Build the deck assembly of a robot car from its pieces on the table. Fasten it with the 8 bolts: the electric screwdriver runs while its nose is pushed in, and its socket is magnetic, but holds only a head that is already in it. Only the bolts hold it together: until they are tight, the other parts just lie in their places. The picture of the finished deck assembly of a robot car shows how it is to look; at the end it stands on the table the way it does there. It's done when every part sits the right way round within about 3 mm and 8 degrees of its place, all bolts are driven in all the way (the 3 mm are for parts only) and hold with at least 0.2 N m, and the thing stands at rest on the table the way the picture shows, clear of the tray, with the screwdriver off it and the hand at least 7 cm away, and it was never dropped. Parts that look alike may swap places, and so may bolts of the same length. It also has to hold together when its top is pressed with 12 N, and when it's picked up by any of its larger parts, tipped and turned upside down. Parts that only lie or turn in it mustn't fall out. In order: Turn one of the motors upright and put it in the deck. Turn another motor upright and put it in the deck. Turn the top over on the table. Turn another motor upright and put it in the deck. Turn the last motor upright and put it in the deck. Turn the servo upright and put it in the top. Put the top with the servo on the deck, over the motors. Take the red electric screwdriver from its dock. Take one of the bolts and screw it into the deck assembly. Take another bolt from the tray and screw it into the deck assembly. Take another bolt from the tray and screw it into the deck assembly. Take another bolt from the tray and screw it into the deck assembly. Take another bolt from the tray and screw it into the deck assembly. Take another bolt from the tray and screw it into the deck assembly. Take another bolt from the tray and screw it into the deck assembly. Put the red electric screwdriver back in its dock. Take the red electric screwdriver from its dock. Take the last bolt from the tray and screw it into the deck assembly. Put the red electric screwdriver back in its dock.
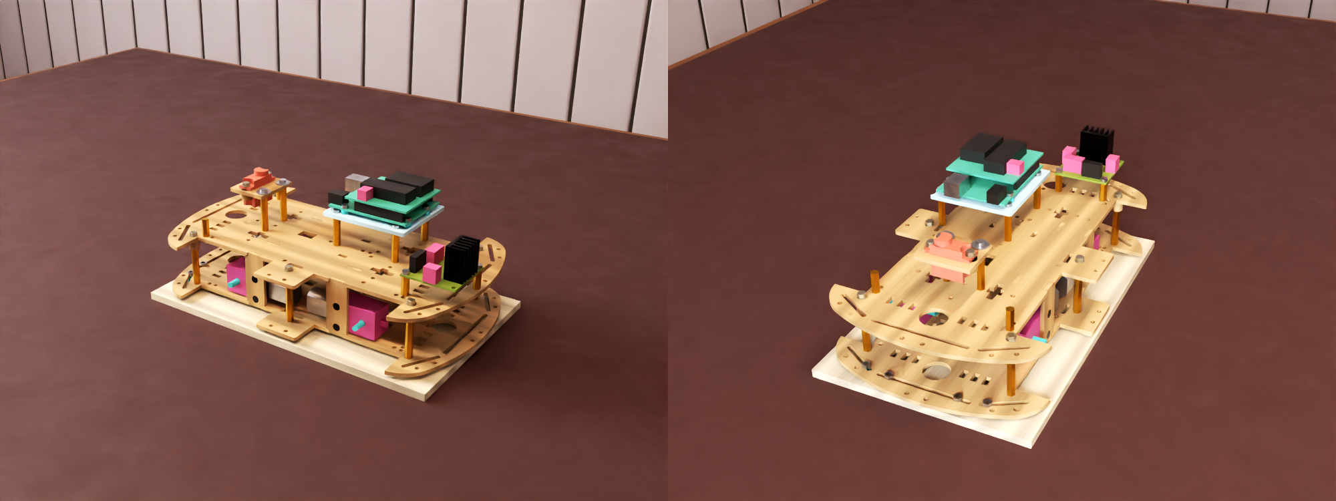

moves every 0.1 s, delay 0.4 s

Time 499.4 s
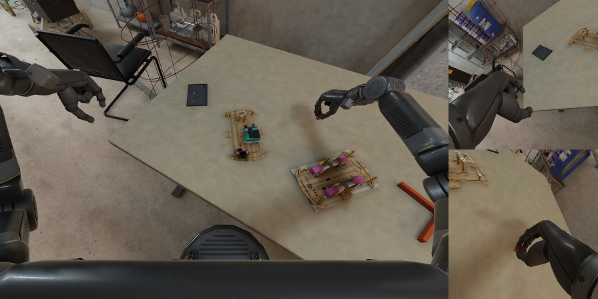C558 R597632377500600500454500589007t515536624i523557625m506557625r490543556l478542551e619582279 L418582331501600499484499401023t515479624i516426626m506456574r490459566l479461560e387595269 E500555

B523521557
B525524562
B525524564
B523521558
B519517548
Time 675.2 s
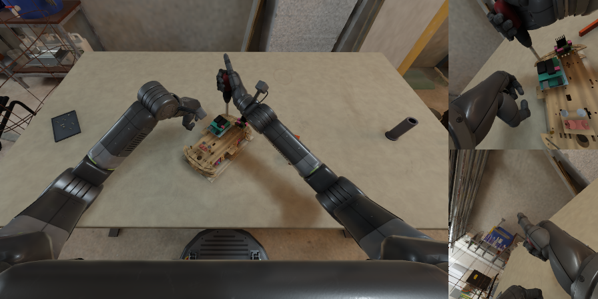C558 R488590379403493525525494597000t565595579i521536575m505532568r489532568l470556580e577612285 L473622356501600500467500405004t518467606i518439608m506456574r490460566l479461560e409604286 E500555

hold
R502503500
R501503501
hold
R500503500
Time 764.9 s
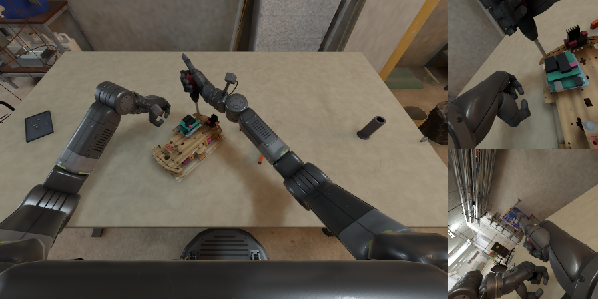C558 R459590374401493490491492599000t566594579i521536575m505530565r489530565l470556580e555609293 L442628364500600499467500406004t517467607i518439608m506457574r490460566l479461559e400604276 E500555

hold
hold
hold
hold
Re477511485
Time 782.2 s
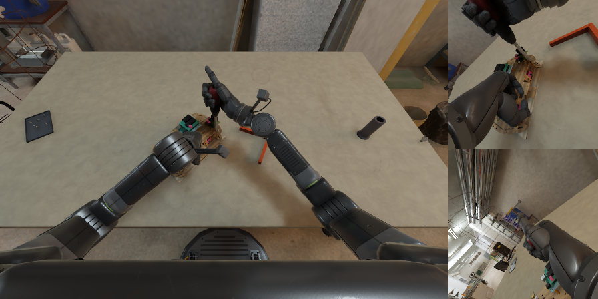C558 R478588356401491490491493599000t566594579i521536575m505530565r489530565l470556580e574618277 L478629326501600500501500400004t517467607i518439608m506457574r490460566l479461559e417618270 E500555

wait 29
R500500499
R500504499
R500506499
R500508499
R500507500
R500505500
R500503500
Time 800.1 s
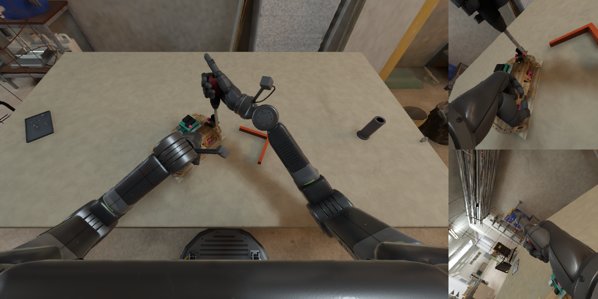C558 R479578356401491490491493599000t567594579i522535574m505529564r489529564l470556580e571618278 L478629326501600500501500400004t517467607i518439608m506457574r490460566l479461559e417618270 E500555

R550479496 L500477498
R541482497 L500486499
R530486497
R516491498
R506495499
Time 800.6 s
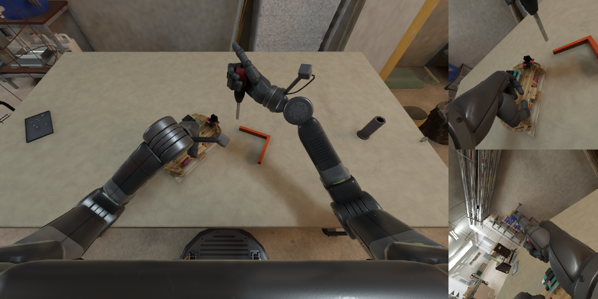C558 R499570355401491491491493599000t567594579i522535574m505529564r489529564l470556580e585615277 L478616326501600500501500400004t517467607i518439608m506457574r490460566l479461559e420615277 E500555

hold
hold
L500499499
hold
B500501500
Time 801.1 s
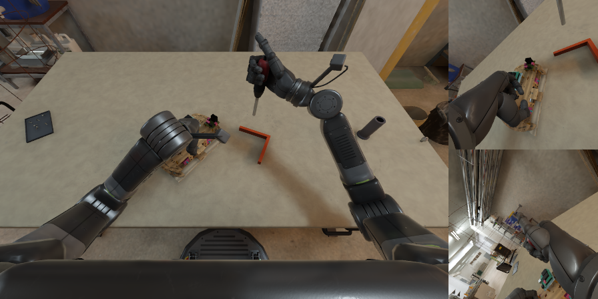C558 R510565354401491490491493599000t567594579i522535574m505529564r489529564l470556580e593612275 L478614326501600500501500400004t517467607i518439608m506457574r490460566l479461559e421615279 E500555

B500509500
B500522500
B500535500
B500545501
B500554501
B500559500
B500560500
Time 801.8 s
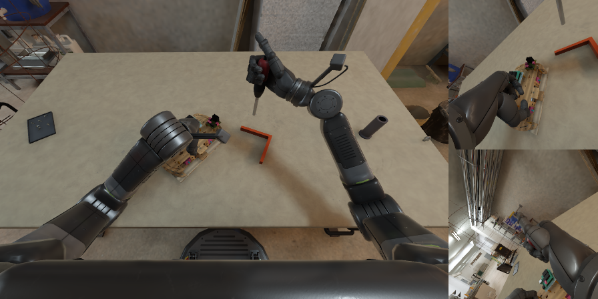C558 R510565354401490490491493599000t567594579i522535574m505529564r489529564l470556580e591612275 L477613326500600500501500400004t517467607i518439608m506457574r490460566l479461559e419615279 E500555

B499558500
B499554501
B500547501
B500535500
B500523500
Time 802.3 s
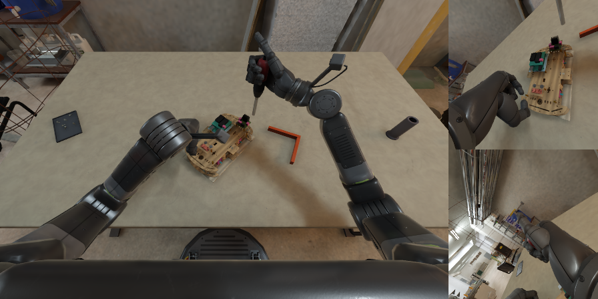C558 R510565354401491490491493599000t567594579i522535574m505529564r489529564l470556580e594612275 L478614326501600500501500400004t517467607i518439608m506457574r490460566l479461559e422615279 E500555

B500510500
hold
hold
hold
R496498499500500499500
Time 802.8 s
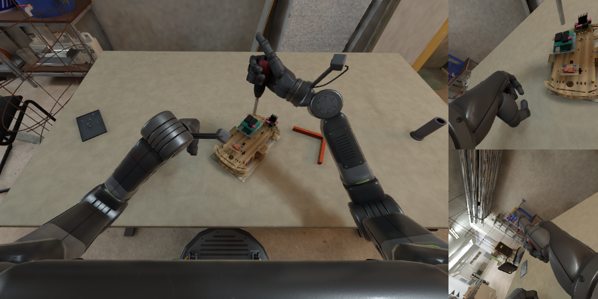C558 R511565354401491490491493599000t567594579i522535574m505529564r489529564l470556580e595612274 L479614326501600500501500400004t517467607i518439608m506457574r490460566l479461559e423615279 E500555

hold
hold
hold
hold
hold
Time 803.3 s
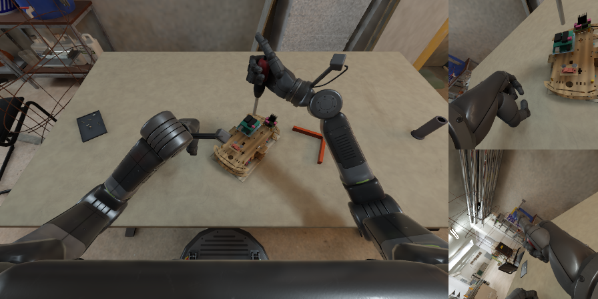C558 R510565354401491490491493599000t567594579i522535574m505529564r489529564l470556580e593612275 L478614326500600500501500400004t517467607i518439608m506457574r490460566l479461559e421615279 E500555

hold
hold
hold
hold
hold
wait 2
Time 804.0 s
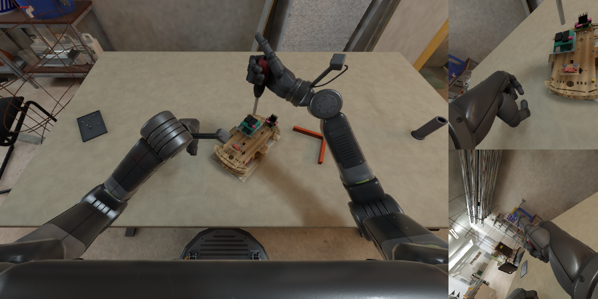C558 R510565354401491490491493599000t567594579i522535574m505529564r489529564l470556580e593612275 L478614326501600500501500400004t517467607i518439608m506457574r490460566l479461559e421615279 E500555

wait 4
R502498499 L497499500
R513498500500502499500 L487501504500499500500
R527499501500505499500 L475504509501498500500
R541499501500508500500 L462507513501498500500
R550499501500509500500 L454508516501497500500
R554498502501509499500 L450508517501497500500
R555498502501509499500 L449509517501496500500
R555499503500509500500 L448510518501496500500
R555500503500509500500 L448510520501497500500t500501500
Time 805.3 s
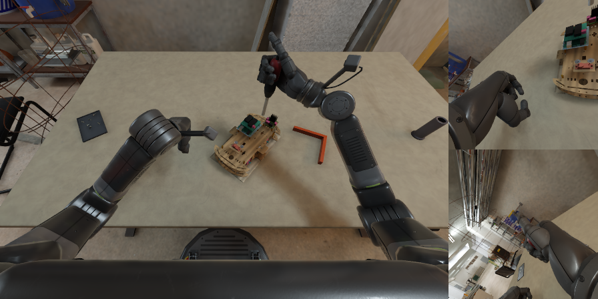C558 R520565355400491497497493600000t567594579i522535574m505529564r489529564l470556580e598611270 L469615329500600500503500400004t517467607i518439608m506457574r490460566l479461559e414614275 E500555

R553499503500509499500 L449510519501497500500
R551499504500509499500 L449509518502496501500e475486482
R541498503500508500500 L449508517502496501500
R529499502500505500500 L448508519501497500500
R514499500 L449508520501497500500
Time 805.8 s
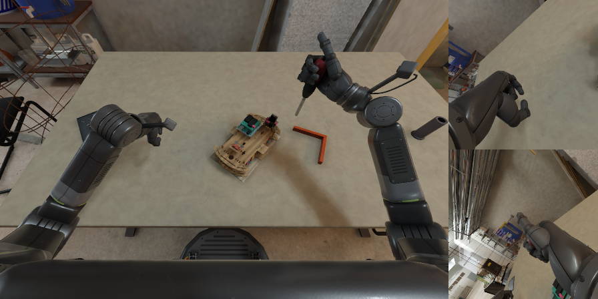C558 R549565358401491513514493599000t567594579i522535574m505529564r489529564l470556580e608609259 L443621339500600501509501400004t517467607i518439608m506457574r490460566l479461559e397609264 E500555

R504499500500501499500 L450508520502496500500
L451508518502496500500
L450509518501497500500
R500498499500500500500 L450509518501497501500
L451509518502496501500
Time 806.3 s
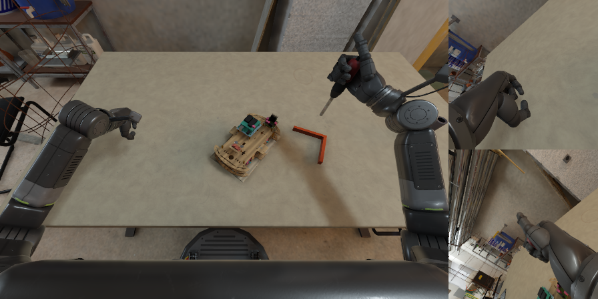C558 R567565360403491524525493597000t567594579i522535574m505529564r489529564l470556580e611608254 L417625349500600503515503401005t517468607i518439608m506457574r490460566l479461559e387603257 E500555

L450508518502496501500
R500499500 L450509518501496500500
L450508518501497500500
L451508517501497501500
L451508518502497501500
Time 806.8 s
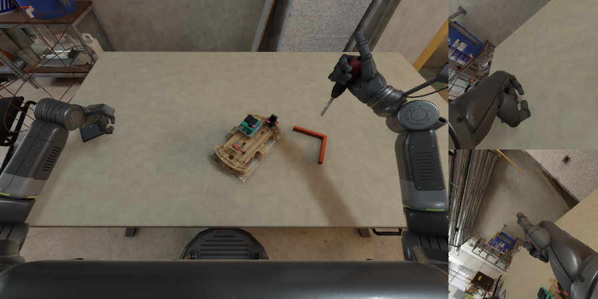C558 R568565360403491525525493597000t567594579i522535574m505529564r489529564l470556580e611608254 L392630358499600505521505402005t517468607i518439608m506457574r490460566l479461559e383599257 E500555

L451508520502496501500i499499500
L451509519502496501500
L454509517501497501500
L463508513501498501500
L474504510501498501500
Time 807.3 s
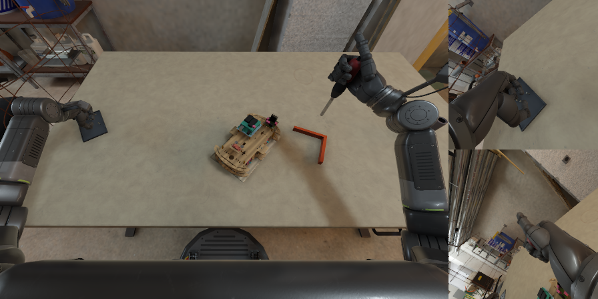C558 R568565360403491525525493597000t567594579i522535574m505529564r489529564l470556580e611608254 L366635368499600506526506404005t517468607i518439608m506457574r490460566l479461559e383595264 E500555

L487501505
L496499501
hold
hold
hold
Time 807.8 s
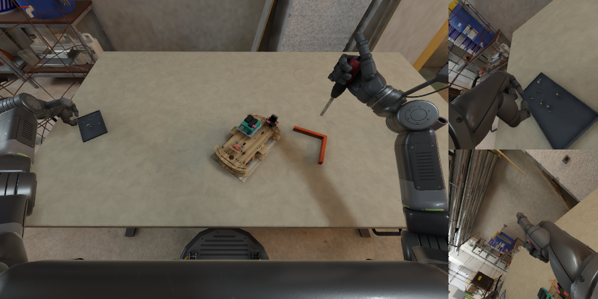C558 R568565360403491525525493597000t567594579i522535574m505529564r489529564l470556580e611608254 L345640375499600508531508405006t517468607i518438608m506457574r490460566l479461559e388587280 E500555

hold
hold
hold
hold
hold
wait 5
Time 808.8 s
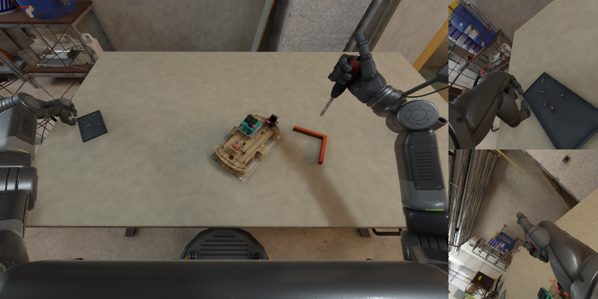C558 R568565360403491525525493597000t567594579i522535574m505529564r489529564l470556580e611608254 L344640376498600508531508405006t517468607i518438608m506457574r490460566l479461559e388587281 E500555

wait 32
L502501500
L507509502
L510515503
L508516501
L504511500
L502506499
hold
hold
L500498499
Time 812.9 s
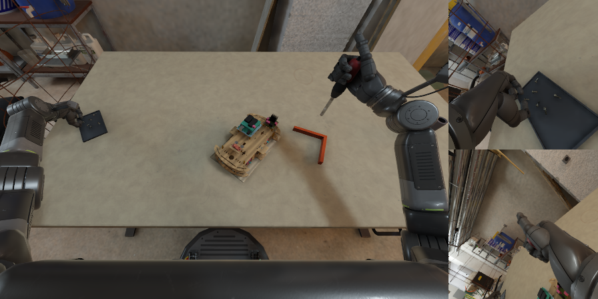C558 R568565360403491525525493597000t567594579i522535574m505529564r489529564l470556580e611608254 L347645377498600508531508405006t517468607i518438608m506457574r490460566l479461559e390588282 E500555

hold
hold
L500499499
L500501499
L500502499
L500502499
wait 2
